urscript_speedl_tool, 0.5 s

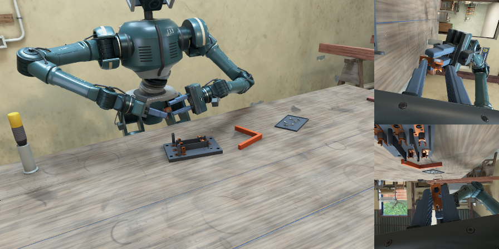R -115 393 1013, 84 45 29, -40 17 90, 15. L -73 375 1032, -89 18 -42, -23 -97 8, 30. Base. Camera 529, -2 40 92, 100 6 0

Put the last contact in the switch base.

speedl(in_tool([0.000, 0.000, 0.000, 0.00, 0.00, 0.00]), a=5) # right
rq_move(233) # right
speedl(in_tool([0.002, -0.002, 0.035, 0.00, 0.00, 0.00]), a=5) # left
rq_move(185) # left
set_base([0.000, 0.000, 0.000])
